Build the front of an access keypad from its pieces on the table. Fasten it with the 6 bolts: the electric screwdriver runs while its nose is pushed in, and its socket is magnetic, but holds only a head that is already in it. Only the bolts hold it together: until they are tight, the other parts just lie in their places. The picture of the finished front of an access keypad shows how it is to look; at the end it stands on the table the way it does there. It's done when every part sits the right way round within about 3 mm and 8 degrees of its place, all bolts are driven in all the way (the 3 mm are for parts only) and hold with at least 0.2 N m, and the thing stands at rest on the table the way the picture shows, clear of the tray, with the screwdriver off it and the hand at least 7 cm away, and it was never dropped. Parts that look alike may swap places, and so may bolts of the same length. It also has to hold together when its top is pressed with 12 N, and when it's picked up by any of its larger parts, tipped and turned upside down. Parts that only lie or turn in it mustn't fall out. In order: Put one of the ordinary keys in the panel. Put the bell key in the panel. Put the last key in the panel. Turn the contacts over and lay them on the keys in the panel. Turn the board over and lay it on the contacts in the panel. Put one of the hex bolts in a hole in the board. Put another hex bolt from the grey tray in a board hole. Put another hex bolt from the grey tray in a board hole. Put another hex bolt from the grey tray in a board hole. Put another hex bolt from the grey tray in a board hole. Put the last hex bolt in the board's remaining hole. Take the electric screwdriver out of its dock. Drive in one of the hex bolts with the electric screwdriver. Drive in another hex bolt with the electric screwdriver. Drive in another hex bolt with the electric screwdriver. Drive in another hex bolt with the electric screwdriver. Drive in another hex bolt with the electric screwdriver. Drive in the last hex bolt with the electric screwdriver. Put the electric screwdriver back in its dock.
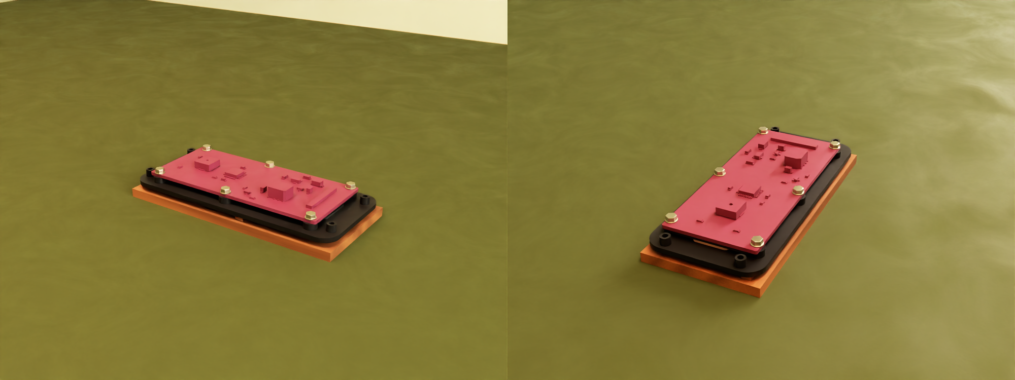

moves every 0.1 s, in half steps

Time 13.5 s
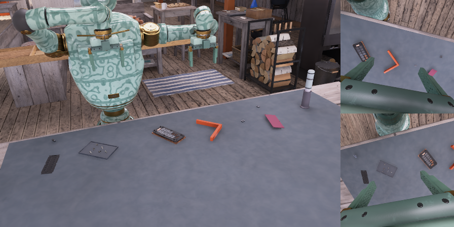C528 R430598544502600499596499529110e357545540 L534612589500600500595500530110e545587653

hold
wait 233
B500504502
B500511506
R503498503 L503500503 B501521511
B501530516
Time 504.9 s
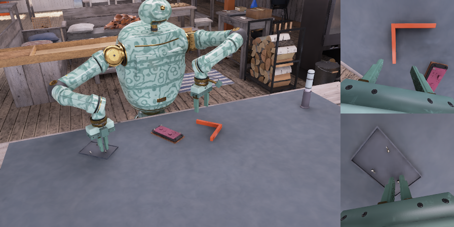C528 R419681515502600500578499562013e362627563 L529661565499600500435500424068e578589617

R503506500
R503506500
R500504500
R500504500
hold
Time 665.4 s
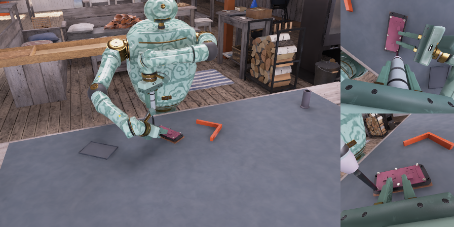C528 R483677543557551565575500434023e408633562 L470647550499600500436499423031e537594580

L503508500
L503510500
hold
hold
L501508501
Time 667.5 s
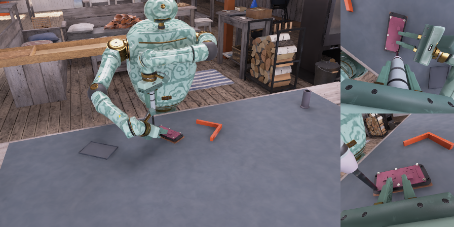C528 R483677543556551565575500434023e408633562 L470647550499600500436500423031e537594580

L497502495
L503502494
L508504497
L510504501
L509504505
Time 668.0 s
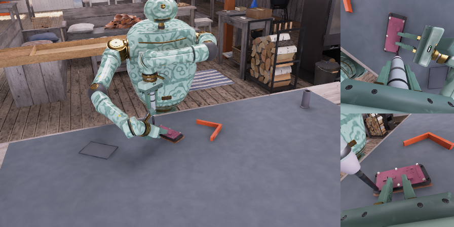C528 R483677543557551565575500434023e408633562 L471647549498600500436499423031e538594580

L506502508
L503502511
L496500510
L493500507
L490500502
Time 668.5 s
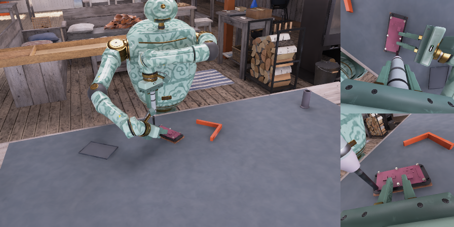C528 R483677543557551565575500434023e408633562 L471647550499600499436499423031e538594580

L490500499
L493500496501500501500
L497500495
L501500496
L504500498
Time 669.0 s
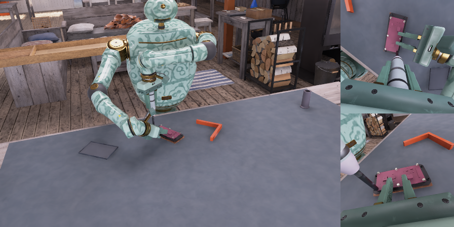C528 R483677543556551565575500434023e408633562 L470647549500600501436501423031e536594580

L501500501
L500500503
L500502503
L501504501
L501506501
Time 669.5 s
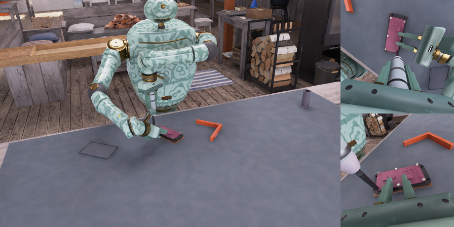C528 R483677543557551565575500434023e408633562 L471647550500600500436500423031e537594580

L499506501
L499506501
hold
L500506500
hold
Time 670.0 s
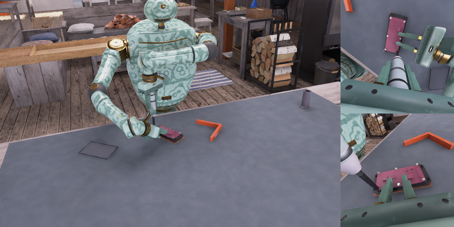C528 R483677543557551565575500434023e408633562 L471648550499600500436500423031e537594580

hold
hold
hold
hold
hold
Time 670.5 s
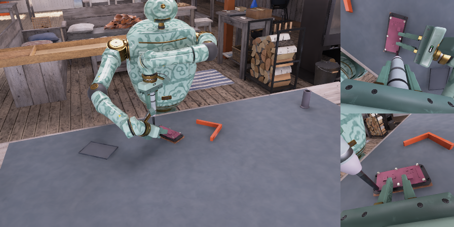C528 R483677543557551565575500434023e408633562 L471648550499600500436500423031e537594580

hold
hold
hold
R501502501
R501504501
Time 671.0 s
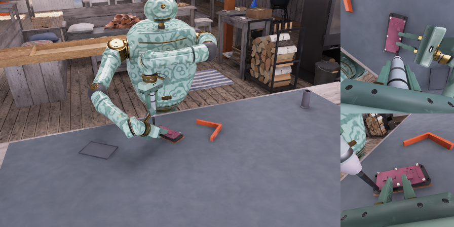C528 R483677543557551565575500434023e408633562 L471648550499600500436500423031e537594580

R499506501
R499506501
R500506500
R500506500
hold
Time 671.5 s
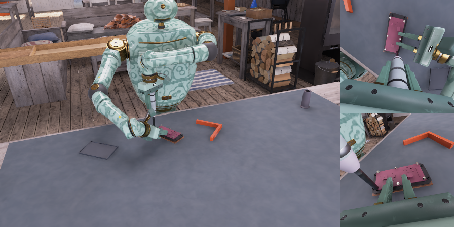C528 R483678543557551565575500434023e408633562 L471648550499600500436500423031e537594580

R500506503
hold
hold
hold
hold
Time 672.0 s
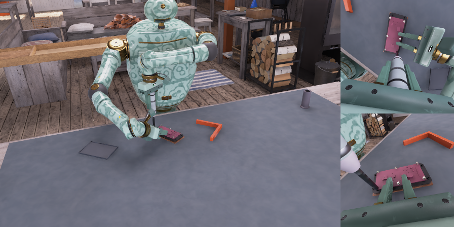C528 R483678543557550565575500434023e408633562 L471648550499600500436500423031e537594580

hold
hold
hold
hold
hold
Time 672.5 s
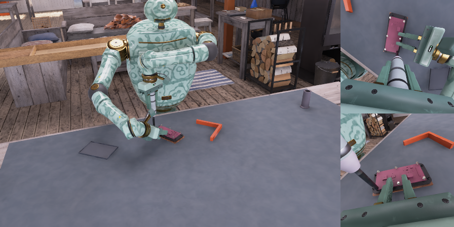C528 R483678543557550565575500434023e408633562 L471648550499600500436500423031e537594580

hold
hold
L500506500
L500508500
hold
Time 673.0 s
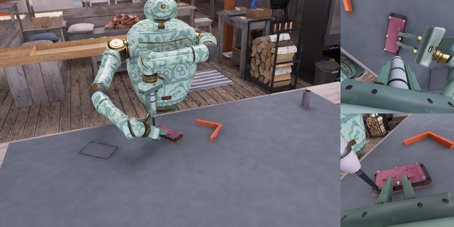C528 R483678544557551565575500434023e408633562 L471648550499600500436500423031e537595580

hold
L500508500
hold
L500508500
hold
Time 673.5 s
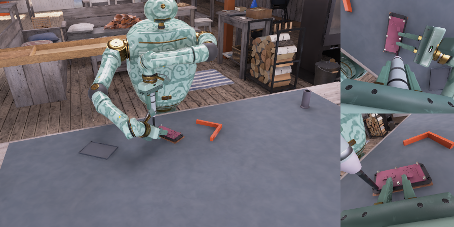C528 R483678544557551565575500434023e408633563 L471649550499600500436500423031e538595580

L500508500
hold
L500508500
hold
L500510500
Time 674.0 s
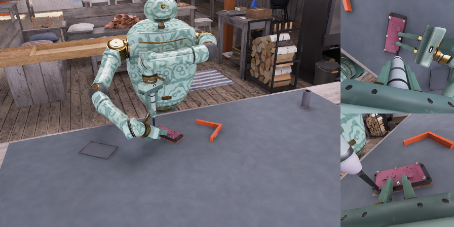C528 R483678544557551565575500434023e408633563 L471649550499600500436500423031e538595580

hold
hold
hold
hold
hold
